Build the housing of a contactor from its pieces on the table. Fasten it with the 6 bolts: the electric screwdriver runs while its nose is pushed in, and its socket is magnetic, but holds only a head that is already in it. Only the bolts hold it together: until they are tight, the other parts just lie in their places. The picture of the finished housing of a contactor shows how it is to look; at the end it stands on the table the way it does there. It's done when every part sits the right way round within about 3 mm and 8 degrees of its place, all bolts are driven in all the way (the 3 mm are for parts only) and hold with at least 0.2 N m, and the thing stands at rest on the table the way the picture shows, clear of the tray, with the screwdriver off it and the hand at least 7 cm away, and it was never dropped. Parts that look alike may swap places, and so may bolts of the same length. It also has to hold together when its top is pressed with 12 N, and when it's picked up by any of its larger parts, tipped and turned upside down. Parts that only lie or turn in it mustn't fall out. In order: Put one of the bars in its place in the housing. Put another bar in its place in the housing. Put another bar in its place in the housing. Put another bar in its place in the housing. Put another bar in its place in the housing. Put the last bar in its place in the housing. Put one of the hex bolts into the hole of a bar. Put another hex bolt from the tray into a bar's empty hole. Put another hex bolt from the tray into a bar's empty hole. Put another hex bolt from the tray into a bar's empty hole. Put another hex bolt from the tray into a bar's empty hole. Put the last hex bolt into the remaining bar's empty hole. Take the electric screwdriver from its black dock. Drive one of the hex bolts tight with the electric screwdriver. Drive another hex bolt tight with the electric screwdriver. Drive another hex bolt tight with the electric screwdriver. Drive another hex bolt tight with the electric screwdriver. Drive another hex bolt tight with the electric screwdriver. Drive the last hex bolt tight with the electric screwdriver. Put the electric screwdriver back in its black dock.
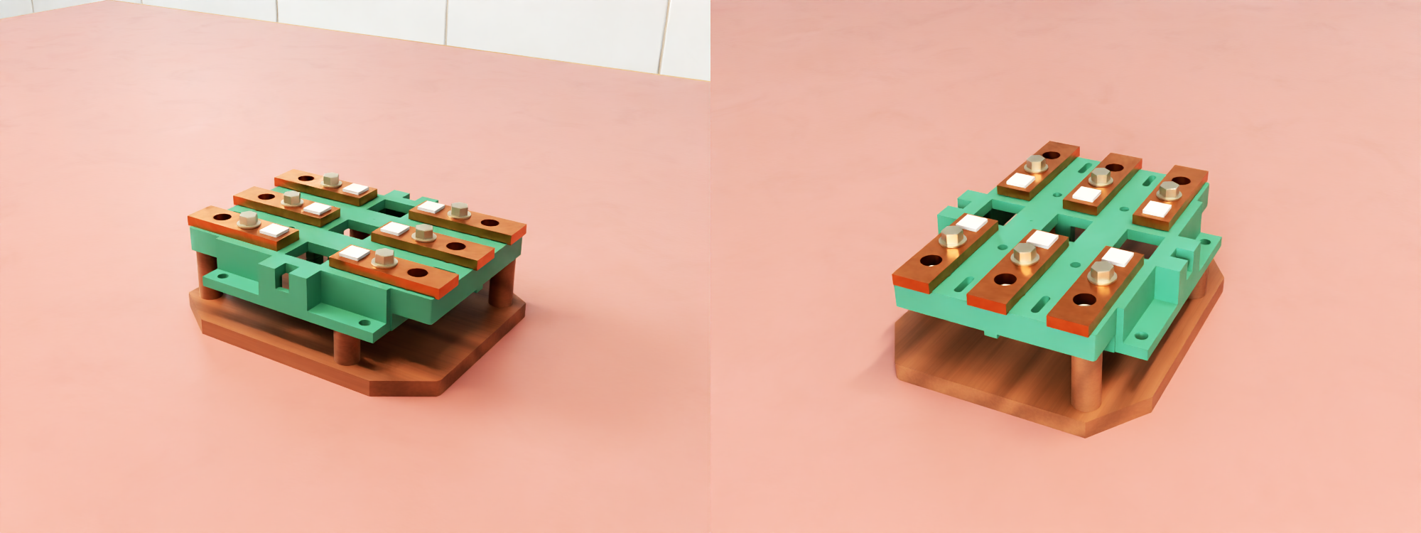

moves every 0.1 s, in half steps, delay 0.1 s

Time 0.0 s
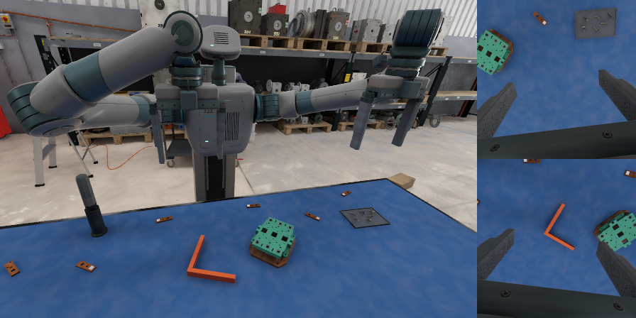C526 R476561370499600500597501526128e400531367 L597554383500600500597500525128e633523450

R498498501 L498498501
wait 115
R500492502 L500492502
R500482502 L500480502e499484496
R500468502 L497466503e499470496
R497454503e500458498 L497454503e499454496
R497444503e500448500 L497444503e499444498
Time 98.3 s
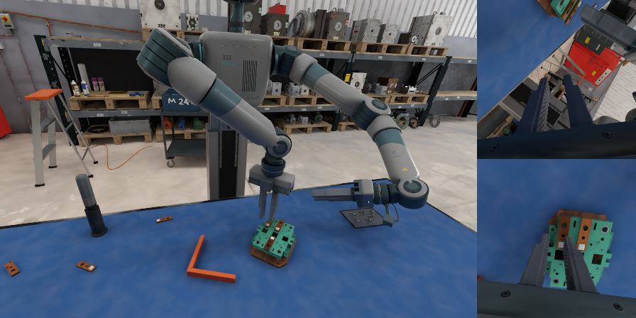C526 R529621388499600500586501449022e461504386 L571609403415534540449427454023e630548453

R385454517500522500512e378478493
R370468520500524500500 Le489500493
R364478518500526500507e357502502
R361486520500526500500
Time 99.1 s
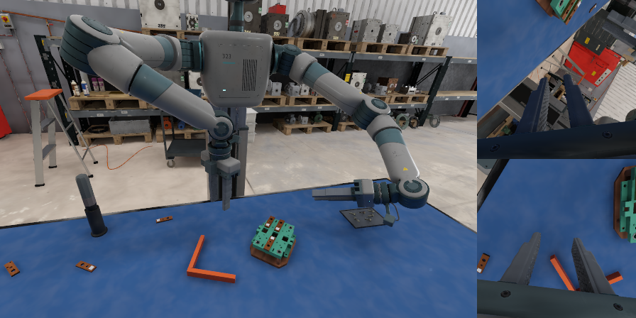C526 R489613393500600501570501429056e420500388 L571609403415534539449427454023e630547453

R363512520500526502504
R363516520500526502500
R361524522500524502500e365534572
R365532523502524500500e367546583
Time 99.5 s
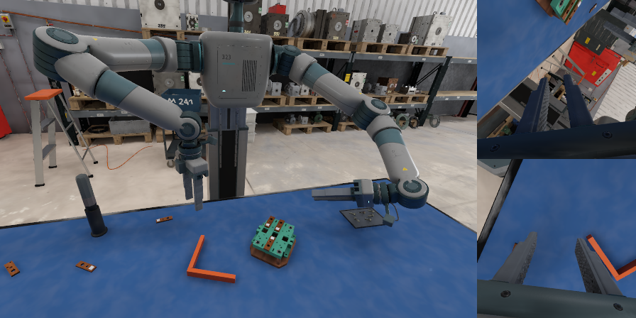C526 R467616396500600500559501420060e396505396 L571609403415534540449427454023e630547453

R371542522500524500500
R385552517500522500500
R402560513500520502500
R430562510500516502500
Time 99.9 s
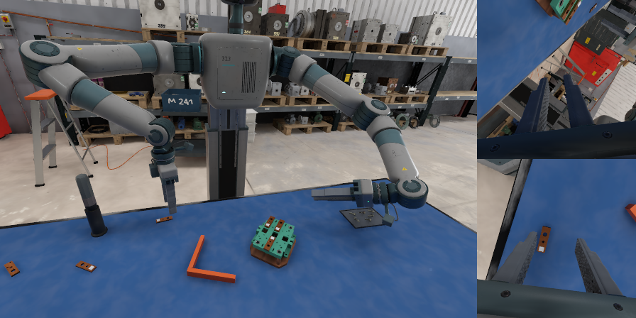C526 R447623399500600501548501413060e375512410 L571609403415534540449427454023e631548454

R455558506500512502500
R479544503
R491530502
R500516502
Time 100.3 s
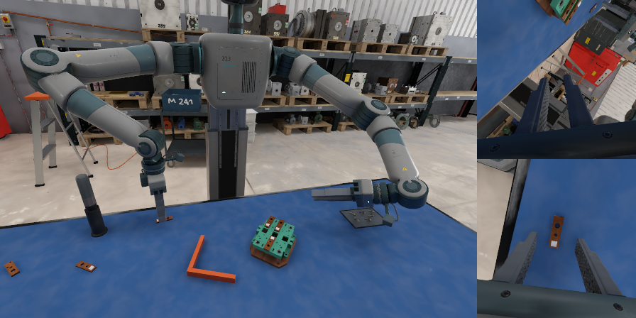C526 R440632400499600501543501410060e370517415 L571609403415534540449427454023e631548454

hold
R501502502
hold
hold
hold
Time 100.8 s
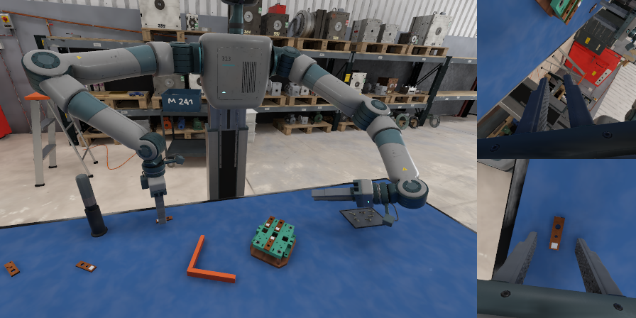C526 R439634400499600501543501410060e370518414 L571609403415534540449427454023e631548454

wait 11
R500498502500500500494
R500500502500502500500
R500502502500502500483
R500508502500504500500
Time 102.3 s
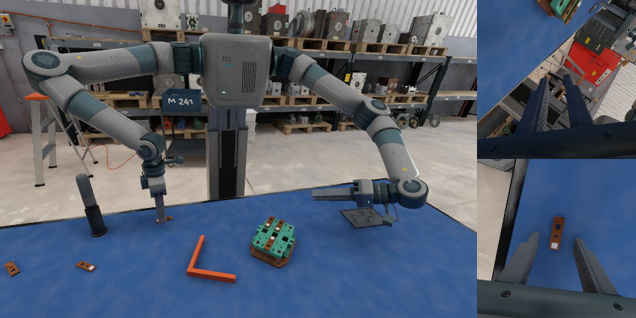C526 R439634400499600501542501409042e370518414 L571609403415534540449427454023e631548454

R499510504500504500488
R499512504
R500512502500504500500
R500512502
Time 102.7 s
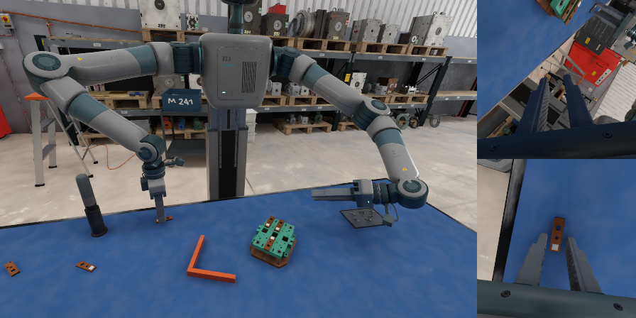C526 R439636400499600501540501409029e371519414 L571609403415534540449427454023e631548454

R500512502
R500512502
R500512502500500500503
R501510502
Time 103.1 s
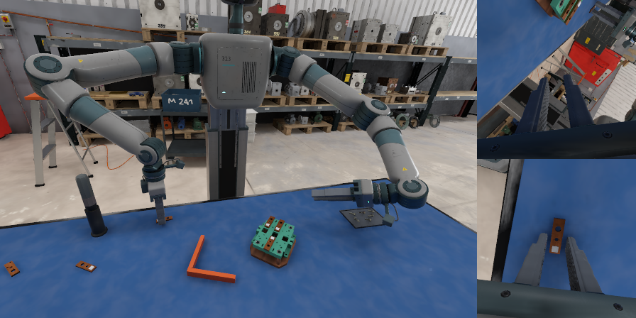C526 R439638400499600501539501408030e371520414 L571609403415534540449427454023e631548454

R501508502500500500495
R500504502
R500498502
hold
hold
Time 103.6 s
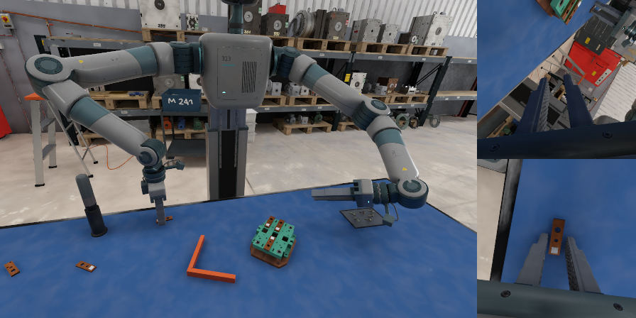C526 R439639400500600501539501408027e371521414 L571609403415534540449427454023e631548454

hold
hold
hold
R500498502500500500482
hold
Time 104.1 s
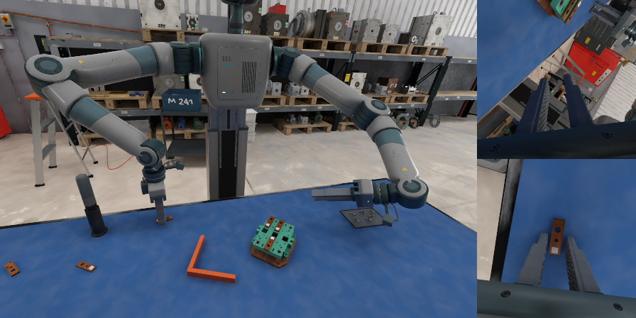C526 R439639400500600501539501408027e371521414 L571609403415534540449427454023e631548454

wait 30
R501496502
R501490502
R503480503
R510464500499504498500
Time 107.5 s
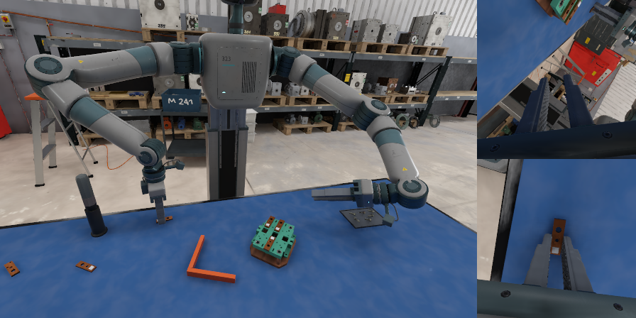C526 R439638400500600501539501408016e371521414 L571609403415534540449427454023e631548454

R523446499498508493500
R550434498497516489500
R580428495495522486500
R607432493496526485500e538488464
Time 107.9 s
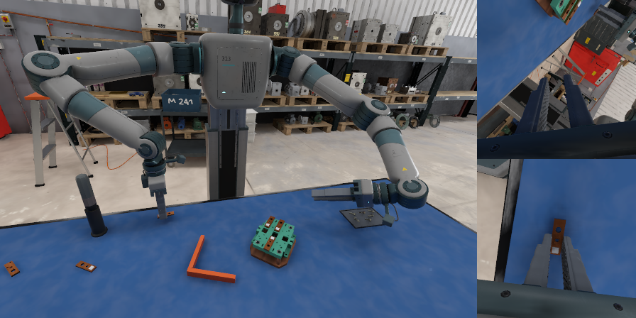C526 R442631399503600500536499407016e370518415 L571609403415534540449427454023e631548454

R628438490494528482500
R637446488495528480500
R640454491495528478500e571510447
R642458492497528479500
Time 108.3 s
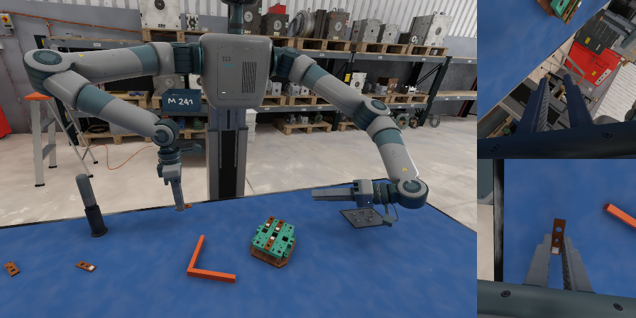C526 R461621397511599496521494402016e377517409 L571609403415534540449427454023e631548454

R644462492497530477500
R646464491497530477500
R647466489497530477500e589526456
R647466489498528475500
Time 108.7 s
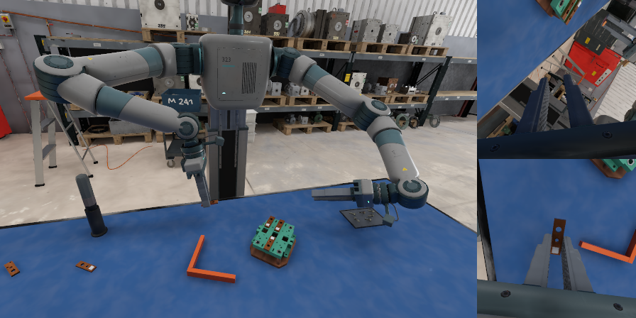C526 R484615396522597492504491400016e389520400 L571609403415534540449427454023e631549454

R649466487500528475500e596526460
R649470489500528475500
R647470487502528476500
R649470489502528476500e601536475
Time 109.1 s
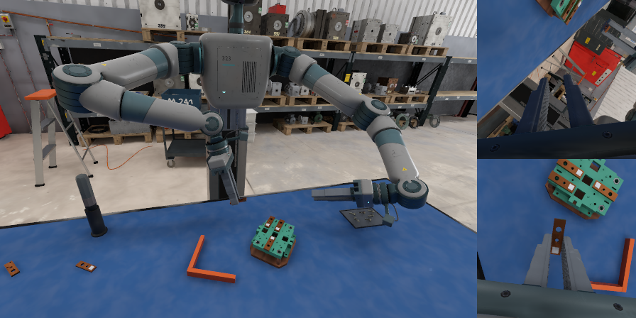C526 R508610393532594487486491401016e405525394 L571609403415534540449427454023e631548454

R646472490502528474500
R646470492502526474500e600536485
R640472491502526474500
R634470490502524476500
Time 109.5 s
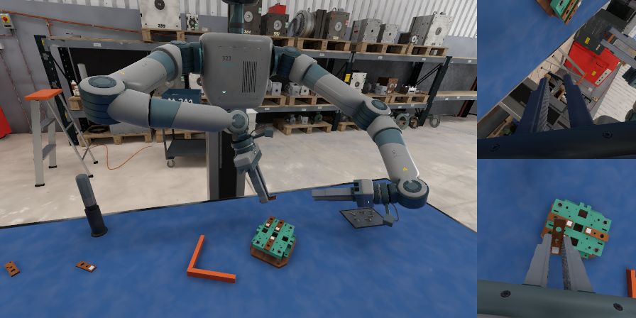C526 R532606391542589483470496405016e421531390 L571609403415534540449427454023e631548454

R622470491504522476500e587532497
R601472492503518480500
R578476494502514484500
R552482498503510488500
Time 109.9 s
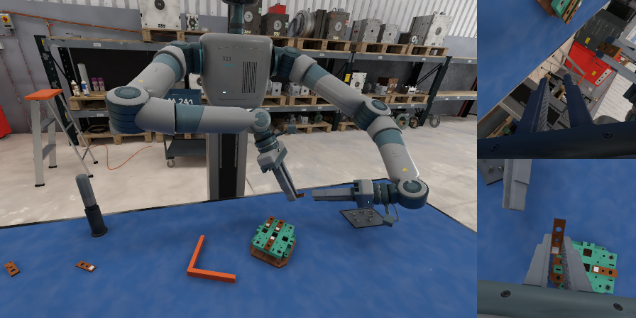C526 R553602389550584479458502409016e436536389 L571609403415534540449427454023e631548454

R531488499
R515492499
hold
hold
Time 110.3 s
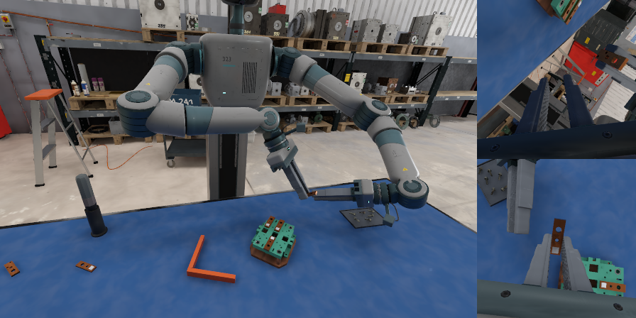C526 R560599388553582478454505411016e441538389 L571609403415534540449427454023e631548454

hold
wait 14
R496500501502504499500
R490502498506508499500
R478508490514520501500
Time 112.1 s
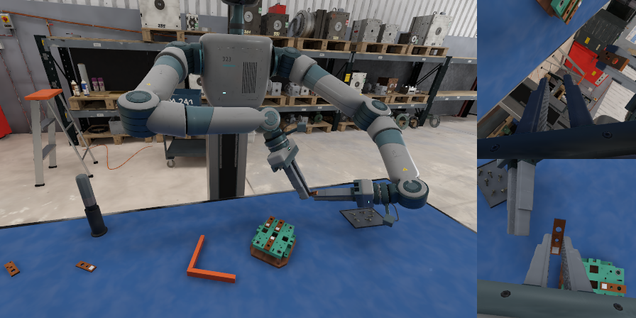C526 R560599388553582478454506412016e441538389 L571609403415534540449427454023e631548454

R461514482525534506500
R445522474537552509500e487506503
R431524469544566513500
R422526465548576516500
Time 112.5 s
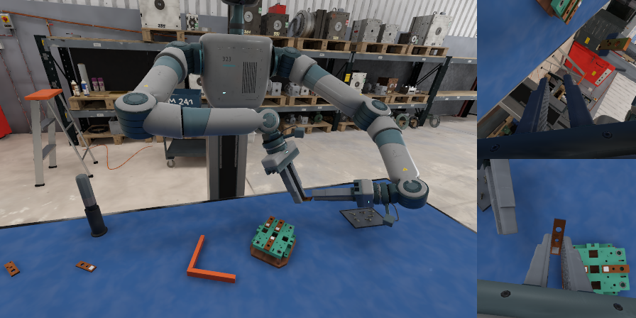C526 R554602385546586480437517424016e439539390 L571609403415534540449427454023e631548454

R418526465547580518500
R414526465545584519500
R414528463540586520500e493506502
R416534463536588521500
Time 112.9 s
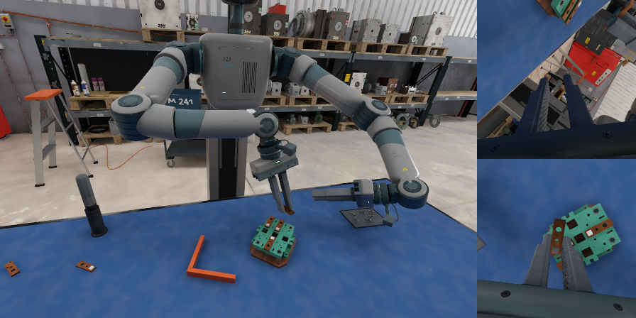C526 R541607379530594487409524466016e436540391 L571609403415534540449427454023e631548454

R422540465533588525500
R429548470529586526500
R440554475524584527500
R454558485517572523500
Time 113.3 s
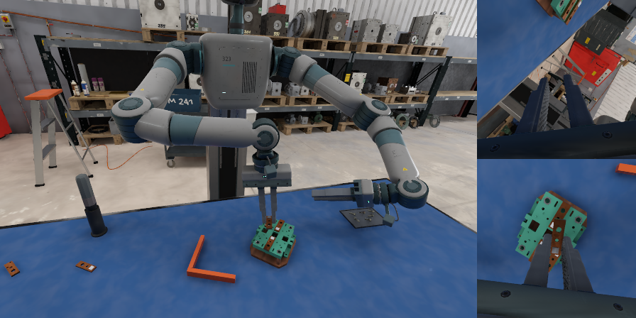C526 R529614373513599495402514517016e436542391 L571609403415534540449427454023e631548454

R469558492512556519500
R480550499507536514500
R490536500
R494520501
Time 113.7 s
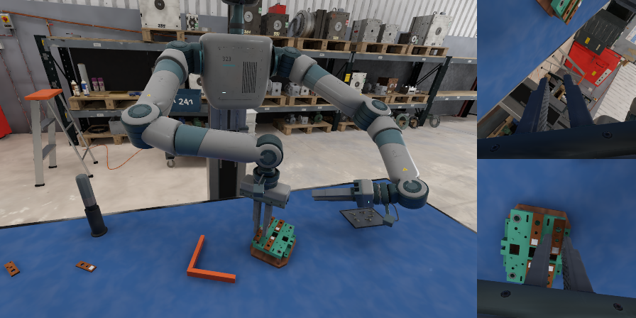C526 R524623372501600500411501546016e441547393 L571609403415534540449427454023e631548454

hold
R498502501
hold
hold
hold
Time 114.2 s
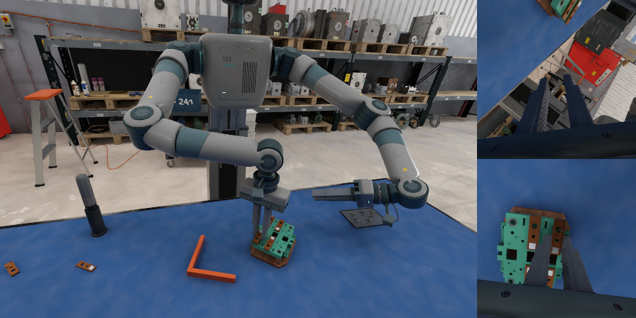C526 R523625372501600500412501548016e442548393 L571609403415534540449427454023e631548454

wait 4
R500500502500500498500
R501504502
R503508503
R503508503500500498500
R501506502
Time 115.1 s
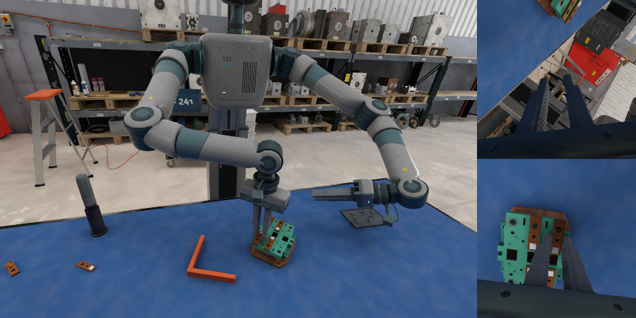C526 R524626372501600500412501548016e442548393 L571609403415534540449427454023e631548454

R500502500
hold
R500498502
R501498504
R499498506
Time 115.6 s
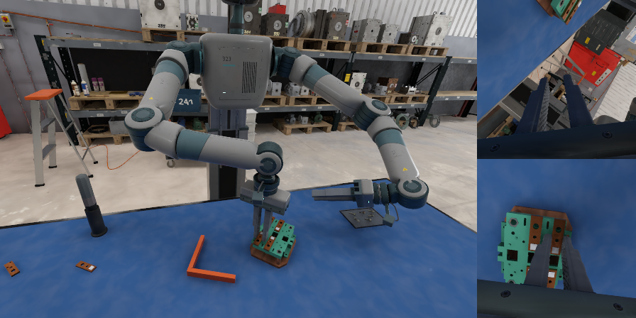C526 R524627372502600501412501548016e442549394 L571609403415534540449427454023e631548454

R497498505
R495500503
R496500501
R496500499
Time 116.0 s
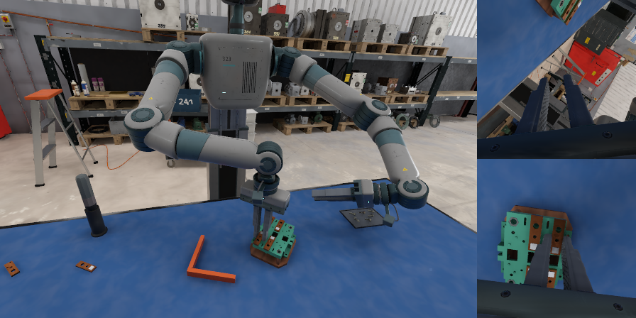C526 R524627372502600500412502548016e442549394 L571609403415534540449427454023e631548454

R499500498
R498502500
R498504500
hold
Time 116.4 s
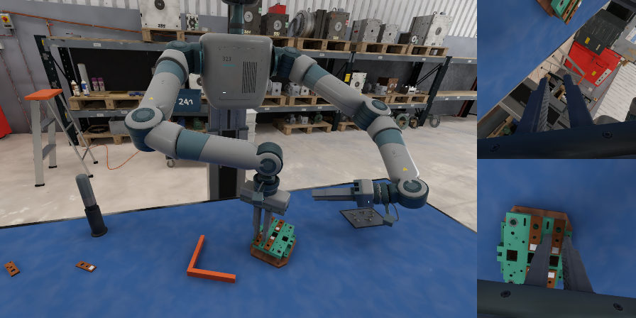C526 R524627372502600501412501548016e442549394 L571609403415534540449427454023e631548454

hold
hold
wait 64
R498504501500500500515
R498504501500500500506
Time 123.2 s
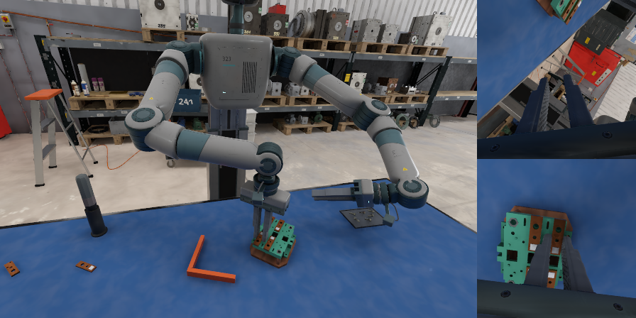C526 R524627372502600500412501548016e442549394 L571609403415534540449427454023e631548454

hold
hold
R500500502
R500494502
R496480501500498498500
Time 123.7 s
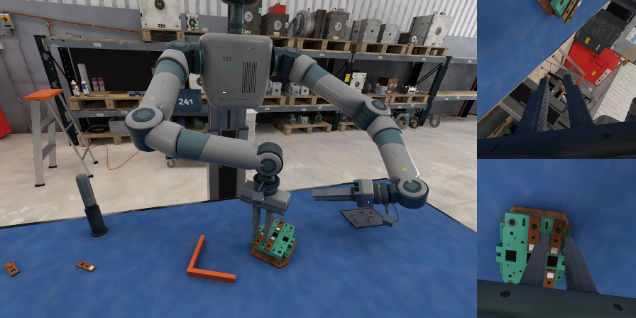C526 R524627372502600500412501548022e442549394 L571609403415534540449427454023e631548454

R484462500500492498500
R464446495500482500500
R436440493500468500500
R410444488500458500504
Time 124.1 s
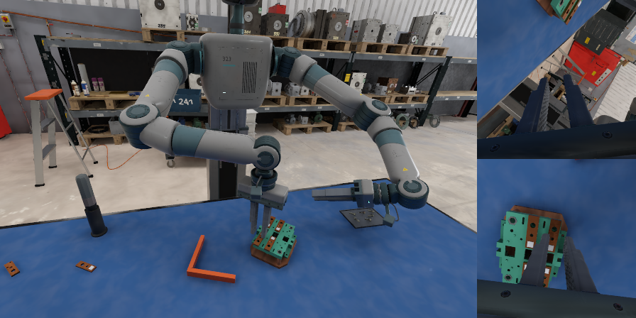C526 R521622371502600500409502542022e440547393 L571609403415534540449427454023e631548454

R385452482500450500500
R369462478500446500505e387456505
R361474478500444500500
R357480477500444500506
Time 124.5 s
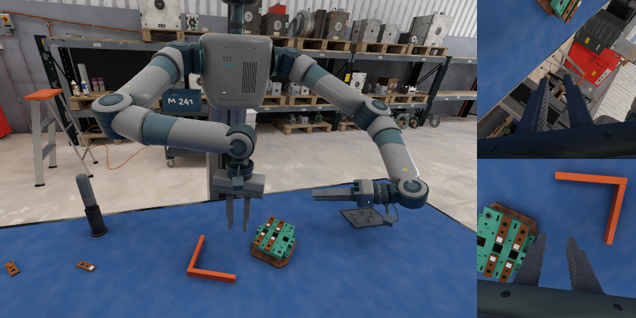C526 R503614368502600500401502516032e424540392 L571609403415534540449427454023e631548454

R355488479500444500500
R353492478500444500505
R353498478500444500500
R353500478500444500506
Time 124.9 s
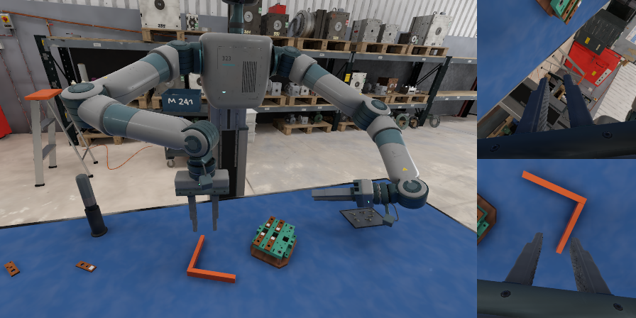C526 R480613364502600501401502484043e404535396 L571609403415534540449427454023e631548454

R356502481500444500500
R358504482500444500505
R358508482500444502500
R357512479500444502505e425476547
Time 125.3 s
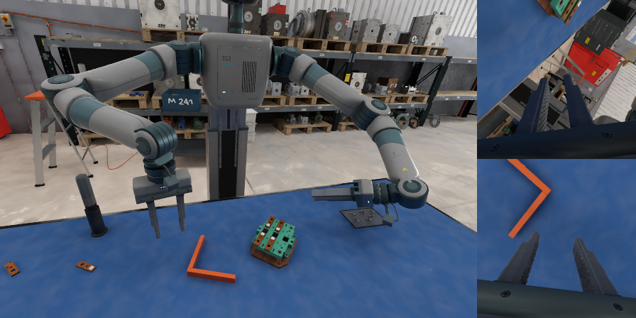C526 R457613361502600501411503455054e387531404 L571609403415534540449427454023e631548454

R358514482500444502500
R359516480498444500500
R361520478498444500500
R361526478498444500500
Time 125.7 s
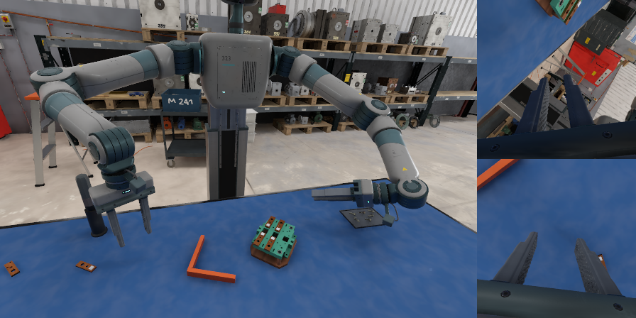C526 R434616357501600502429502429059e375528412 L571609403415534540449427454023e631548454

R364532477500444502500
R371540479500446502504
R389550483498450501500
R415558487498458501500
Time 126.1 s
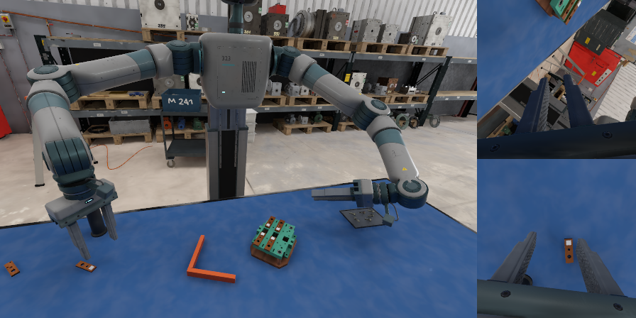C526 R413622353501600502454502411063e367527419 L571609403415534540449427454023e631548454

R444560493498470501497
R468552496500480502500
R486538499
R496522501
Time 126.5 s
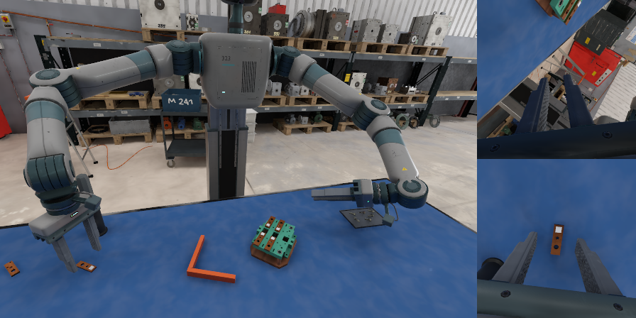C526 R404631352500600502470502405060e366530421 L571609403415535540449427454023e631548454

hold
hold
hold
hold
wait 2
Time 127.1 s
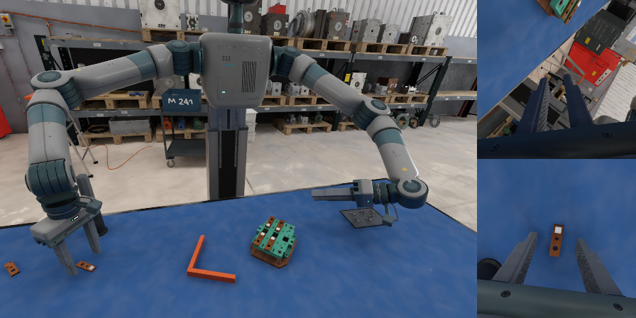C526 R403634352500600502471502404060e367531421 L571609403415534540449427454023e631548454

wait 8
R501498502500500500494
R501500502
R501502502498500500489
R501506502
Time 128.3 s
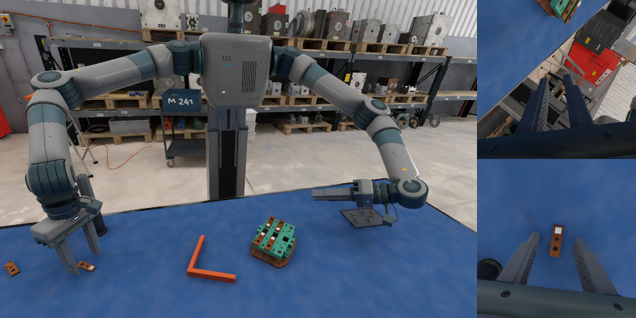C526 R403634352500600502471502404042e367531421 L571609403415534540449427454023e631548454

R502508500498500500488
R502510500
R504510501500500500497
R504510501
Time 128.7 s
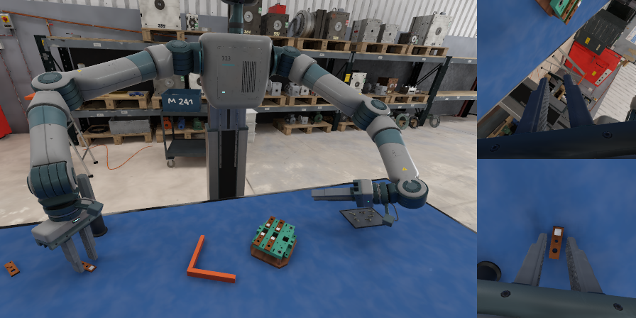C526 R403635351500600501471501404027e367532421 L571609403415534540449427454023e631548454

R504512501
R501512502
R501512502
R501510502
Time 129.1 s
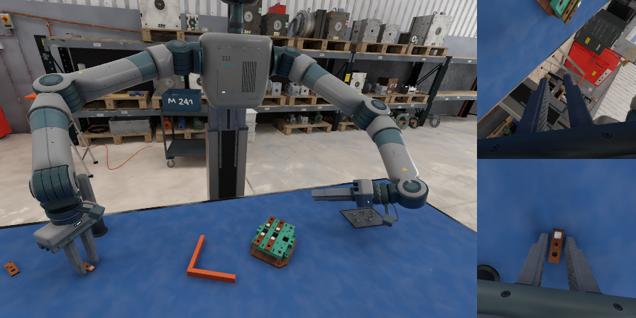C526 R404638351500600501471501404027e368533420 L571609403415534540449427454023e631548454

R501508502
hold
R501498502
hold
hold
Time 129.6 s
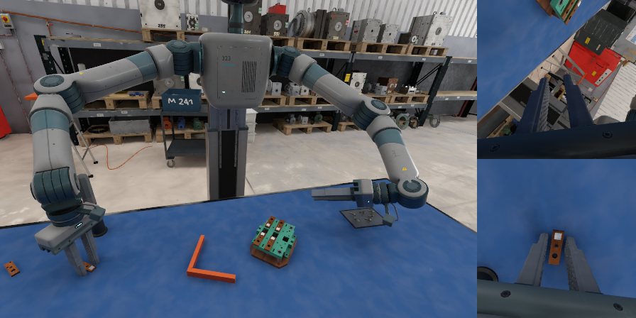C526 R404639351500600501471501404027e369534420 L571609403415534540449427454023e631548453

hold
hold
hold
R501498502500500500482
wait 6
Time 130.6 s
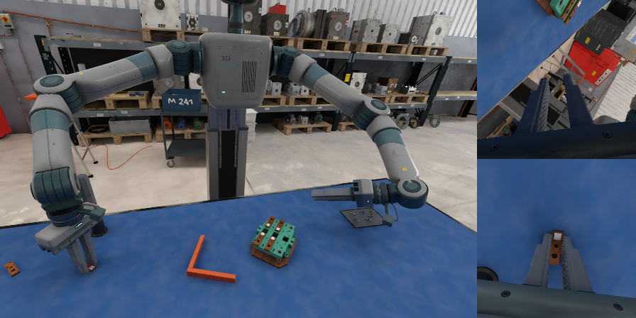C526 R404639351500600501471501404016e369534420 L571609403415534540449427454023e631548454

hold
R500498502500500500493
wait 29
R501492502
R501486502
R510472502499502498500
R519454505
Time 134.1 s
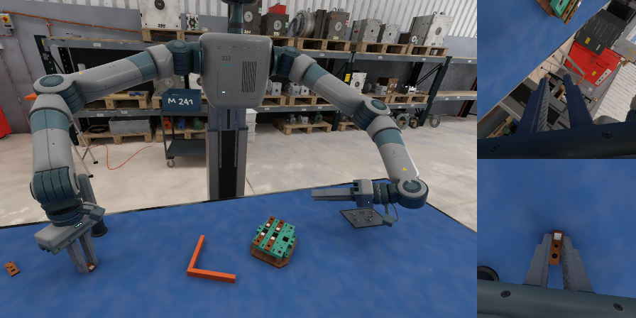C526 R404638351500600501471501404016e368534420 L571609403415534540449427454023e631548454

R541440510497502495500
R567432514496502491500
R594436521495504488500
R616440524495504486500
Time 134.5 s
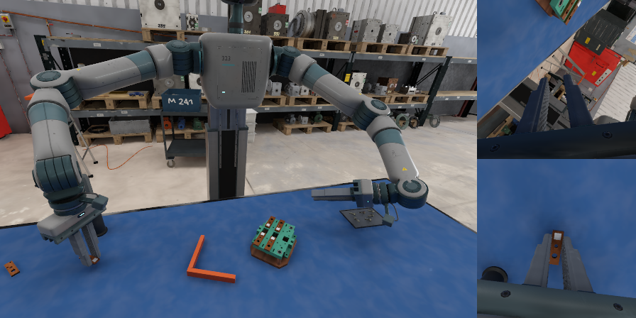C526 R409630352503600500470500405016e366530421 L571609403415534540449427454023e631548454

R629446527495506486500
R636450531495506486500
R638456532496504484500
R641458530496504484500e532504469
